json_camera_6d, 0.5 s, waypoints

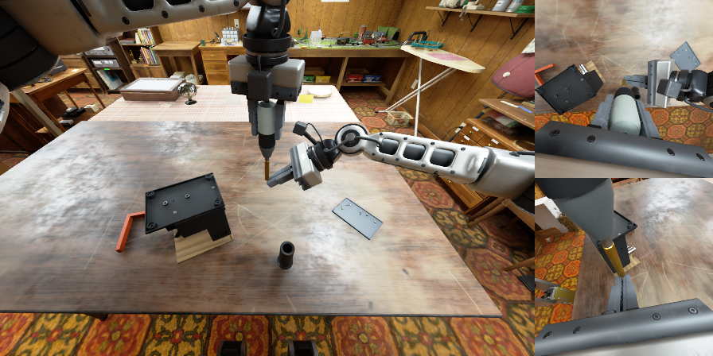R 12 9 469, -80 42 43, 0 -72 70, 1. L -1 -96 358, 0 70 72, 95 22 -21, 37. Base. Head 0 46. Camera 562, 0 -70 -72
{"right": {"position": [0.012, 0.009, 0.469], "rotation": [-0.599, -0.556, -0.576, -0.005, -0.717, 0.697], "gripper": 0.001}, "left": {"position": [-0.001, -0.096, 0.358], "rotation": [0.299, -0.685, 0.664, 0.954, 0.217, -0.206], "gripper": 0.037}, "base": [0.000, 0.000, 0.000], "head": [0.000, 0.801]}

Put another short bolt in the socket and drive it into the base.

{"right": {"position": [0.013, 0.008, 0.468], "rotation": [-0.597, -0.566, -0.568, 0.007, -0.712, 0.702], "gripper": 0.000}, "left": {"position": [-0.001, -0.096, 0.358], "rotation": [0.757, -0.465, 0.459, 0.654, 0.547, -0.523], "gripper": 0.027}, "base": [0.000, 0.000, 0.000], "head": [0.000, 0.801]}
